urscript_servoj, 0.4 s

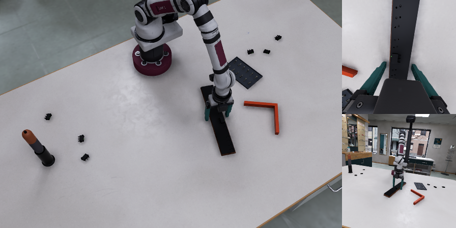R joints -12 44 107 -9 33 22, 384 80 12, 0 0 -100, -32 -95 0, 72. Camera 888 -409 1184, -44 25 -86, 50 86 -1
servoj([-0.2095, 0.7660, 1.8685, -0.1547, 0.5828, 0.3760])
rq_move(27)

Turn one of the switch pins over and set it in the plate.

servoj([-0.2545, 0.7099, 1.8630, -0.1928, 0.6962, 0.4473])
